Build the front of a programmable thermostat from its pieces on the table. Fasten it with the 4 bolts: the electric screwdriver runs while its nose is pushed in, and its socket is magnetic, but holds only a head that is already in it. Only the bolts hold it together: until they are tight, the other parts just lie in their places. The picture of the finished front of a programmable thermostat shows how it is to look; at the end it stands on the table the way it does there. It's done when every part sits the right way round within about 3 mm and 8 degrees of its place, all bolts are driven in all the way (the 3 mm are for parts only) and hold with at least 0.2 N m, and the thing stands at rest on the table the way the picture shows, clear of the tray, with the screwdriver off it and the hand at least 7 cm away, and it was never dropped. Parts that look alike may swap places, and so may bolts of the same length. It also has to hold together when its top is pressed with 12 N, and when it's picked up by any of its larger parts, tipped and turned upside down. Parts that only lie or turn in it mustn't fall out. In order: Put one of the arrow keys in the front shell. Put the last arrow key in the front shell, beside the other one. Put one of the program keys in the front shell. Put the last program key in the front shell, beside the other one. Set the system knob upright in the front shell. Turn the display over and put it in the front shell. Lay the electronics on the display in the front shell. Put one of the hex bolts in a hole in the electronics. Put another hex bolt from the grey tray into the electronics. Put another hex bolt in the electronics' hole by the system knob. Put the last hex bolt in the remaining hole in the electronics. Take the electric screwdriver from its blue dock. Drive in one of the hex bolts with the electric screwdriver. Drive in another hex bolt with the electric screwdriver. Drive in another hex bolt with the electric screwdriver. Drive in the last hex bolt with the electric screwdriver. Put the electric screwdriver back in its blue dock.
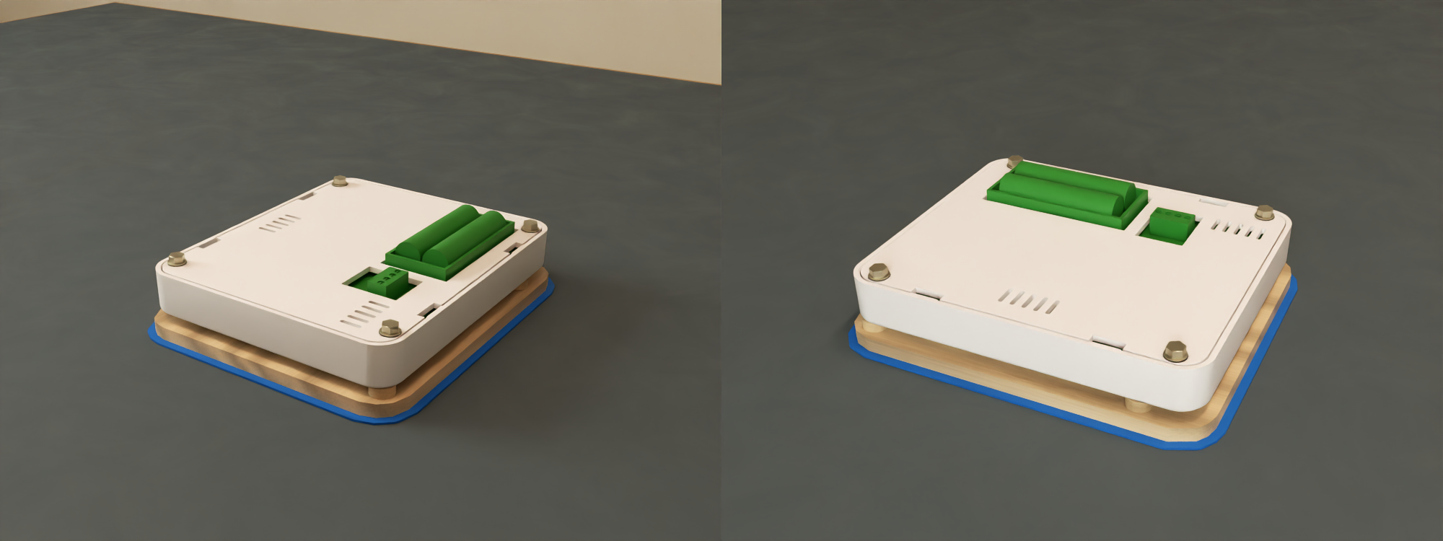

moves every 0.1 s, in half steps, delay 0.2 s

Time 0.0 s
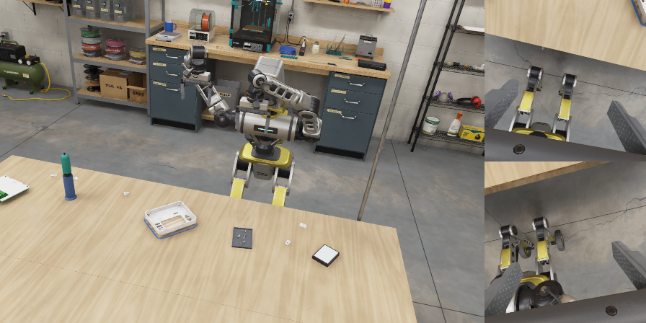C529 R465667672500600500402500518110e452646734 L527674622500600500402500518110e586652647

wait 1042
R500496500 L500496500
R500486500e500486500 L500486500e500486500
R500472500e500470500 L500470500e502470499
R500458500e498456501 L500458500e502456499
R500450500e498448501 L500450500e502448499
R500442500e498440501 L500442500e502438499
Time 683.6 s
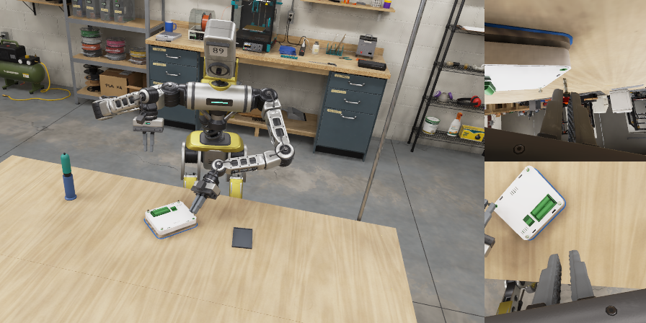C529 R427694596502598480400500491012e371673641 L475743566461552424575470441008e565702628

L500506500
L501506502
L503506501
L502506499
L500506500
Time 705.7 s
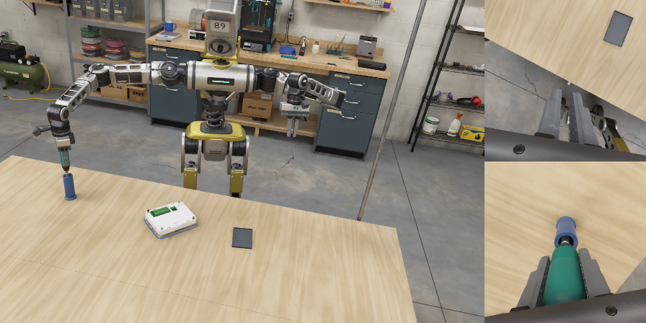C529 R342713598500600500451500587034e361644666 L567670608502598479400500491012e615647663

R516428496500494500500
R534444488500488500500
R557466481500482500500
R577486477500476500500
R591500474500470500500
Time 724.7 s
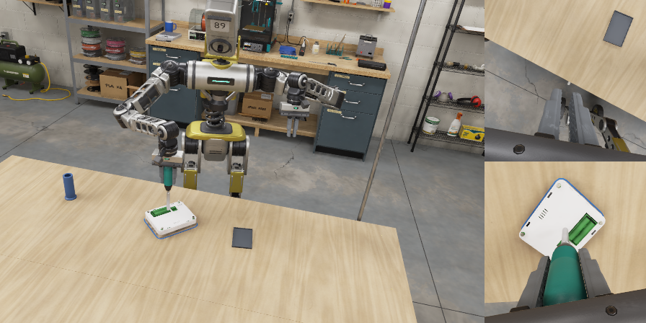C529 R456711569500600501400500502034e407668616 L567670608502598479400500491012e615647663

R569498489497500499500
R551500492
R533498495
R516498498
hold
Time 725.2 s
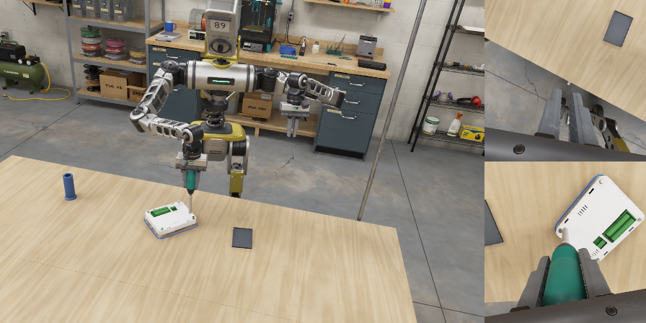C529 R476711566500600500400500502034e421667612 L567670608502598479400500491012e615647663

hold
hold
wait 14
R501500502
R501506508
R501514513
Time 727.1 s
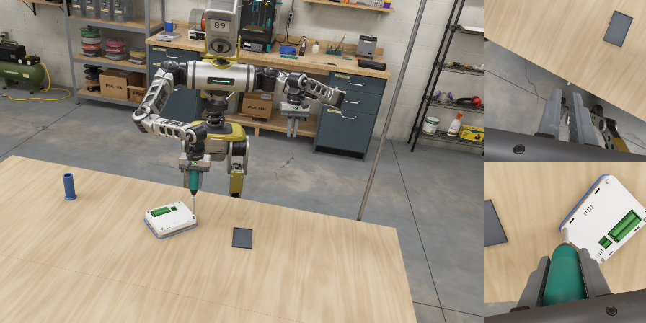C529 R476711566500600500400500502034e422667612 L567670608502598479400500491012e615647663

R499518513
R499518509
R500514504
R500508500
R499506498
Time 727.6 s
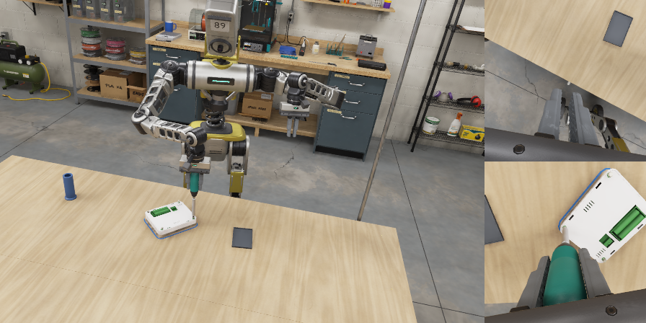C529 R476716568500600500400500502034e420670613 L567670608502598479400500491012e615647663

R500506500
R500506500
R500508500
R499510498
R500510500
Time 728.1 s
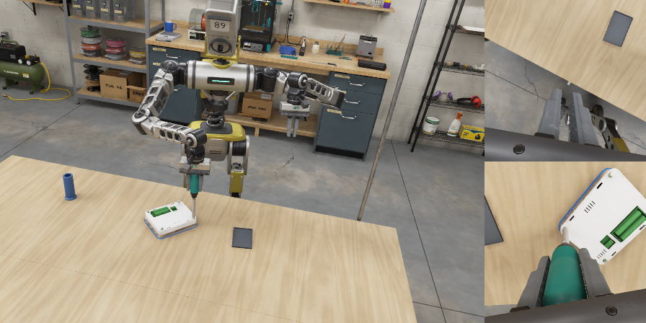C529 R476717568500600500400500502034e421670613 L567670608502598479400500491012e615647664

R500510500
R498508501
R498508501
R500510500
R500508500501500502500
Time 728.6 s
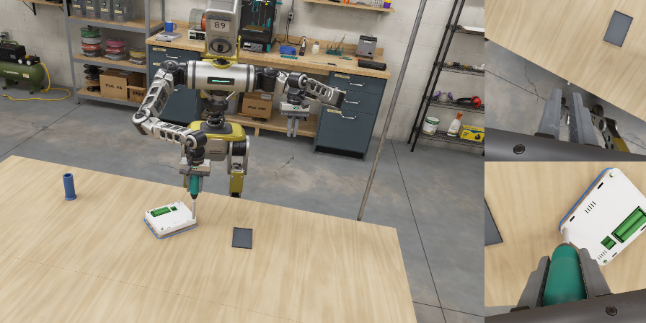C529 R476718568500600500400500502034e421671613 L567670608502598479400500491012e615647664

R500508500
hold
hold
R499510503
hold
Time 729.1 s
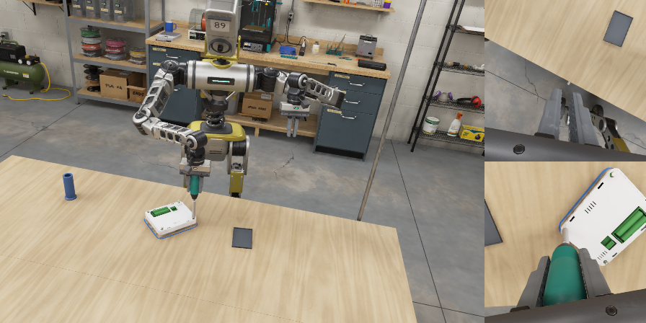C529 R477718568500600500400500502034e421671613 L567670608502598479400500491012e615647664

hold
hold
R498510501
hold
R500510500
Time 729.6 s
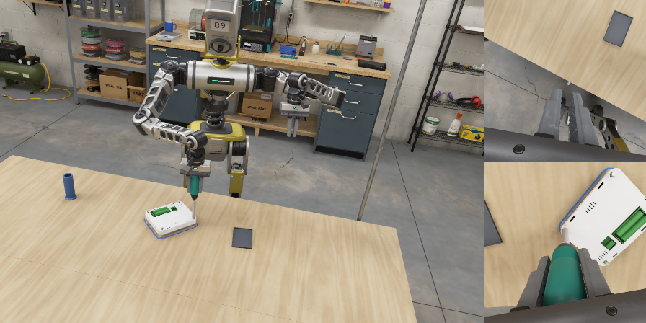C529 R477718568500600499400500502034e421671613 L567670608502598479400500491012e615647664

hold
hold
hold
R500510500
hold
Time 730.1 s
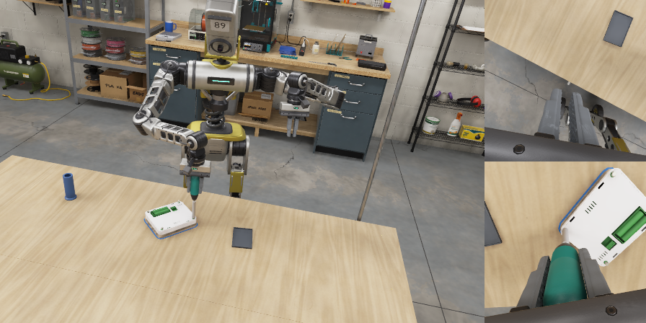C529 R477719568500600500400500502034e421671613 L567670608502598479400500491012e615647664

hold
R498510501
hold
R500510500
R500510500
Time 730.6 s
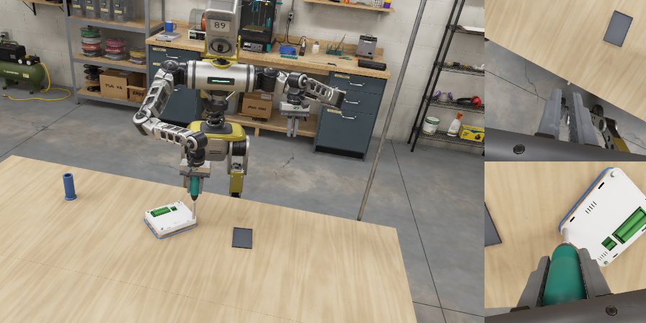C529 R477719568500600500400500502034e421671613 L567670608502598479400500491012e615647664

hold
R498510501
hold
R501510502
hold
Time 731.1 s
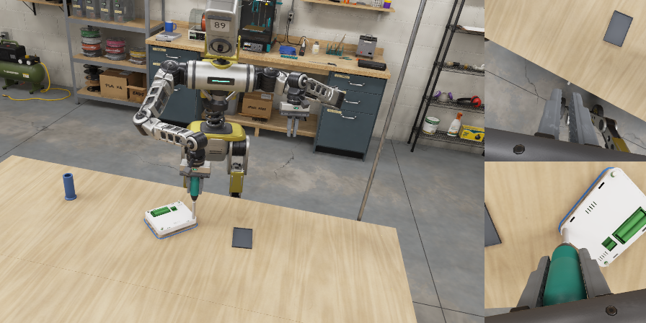C529 R477719568500600500400500502034e421671613 L567670608502598479400500491012e615647664

hold
hold
hold
R500510500
hold
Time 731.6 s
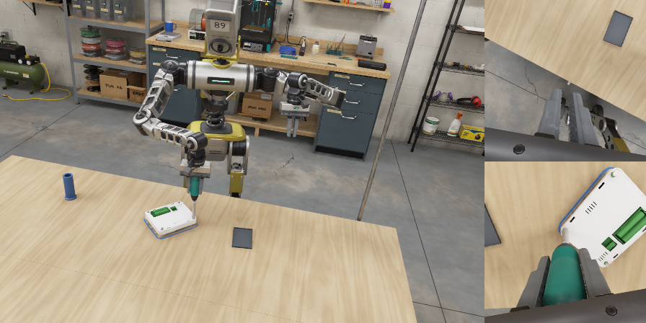C529 R477719568500600500400500501034e422671613 L567670608502598479400500491012e615647663

hold
hold
hold
hold
hold
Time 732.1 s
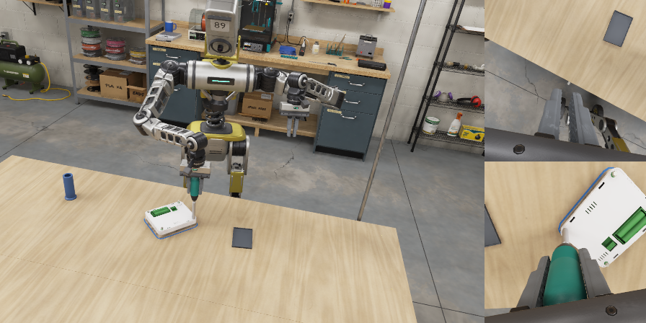C529 R477720568500600500400500502034e422671613 L567670608502598479400500491012e615647663

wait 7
R500506500
R500502500
R500496500
R500492500
R498488501
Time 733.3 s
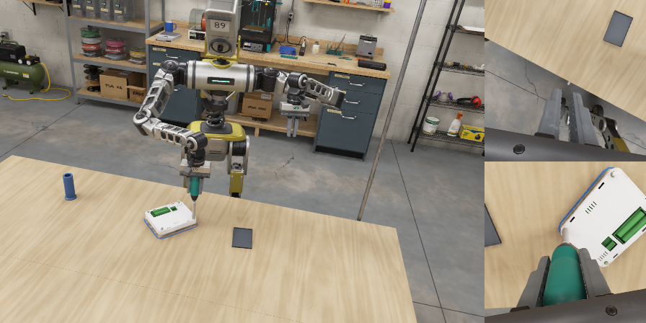C529 R477719568500600500400500502034e422671613 L567670608502598479400500491012e615647664

R498482501
R500482500
R502490499
hold
hold
